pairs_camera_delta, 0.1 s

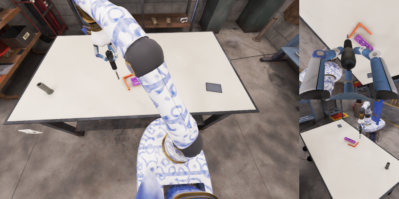R -207 -226 579, 4 45 89, 83 -51 22, 29, tips 0 -24 146, 17 10 146, -21 10 146. Base. Camera 700, 0 -48 -88

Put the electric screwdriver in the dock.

position x=+0 y=+0 z=-1 grip=-15 thumb thumb_x=-2 thumb_y=+23 thumb_z=-12 index index_x=-15 index_y=-9 index_z=-8 middle middle_x=+25 middle_y=-22 middle_z=-18 | base forward=+0 left=+40 turn_left=+0.0
